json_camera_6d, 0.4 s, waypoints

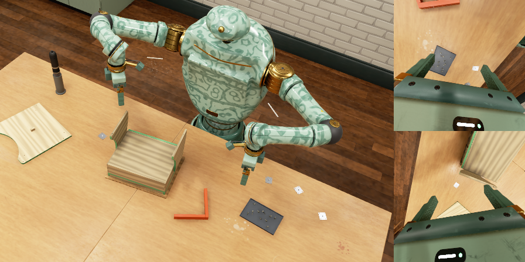R -301 -152 1628, -8 65 75, 26 74 -62, 110. L 188 146 1583, -8 65 75, 30 -71 64, 110. Camera 1442, 8 -66 -75
{"right": {"position": [-0.301, -0.152, 1.628], "rotation": [0.962, -0.144, 0.232, 0.260, 0.743, -0.617], "gripper": 0.110}, "left": {"position": [0.188, 0.146, 1.583], "rotation": [-0.952, -0.275, 0.135, 0.295, -0.707, 0.642], "gripper": 0.110}}

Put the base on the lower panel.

{"right": {"position": [-0.301, -0.145, 1.638], "rotation": [0.962, -0.144, 0.232, 0.260, 0.742, -0.618], "gripper": 0.110}, "left": {"position": [0.189, 0.154, 1.593], "rotation": [-0.952, -0.276, 0.135, 0.295, -0.701, 0.649], "gripper": 0.110}}
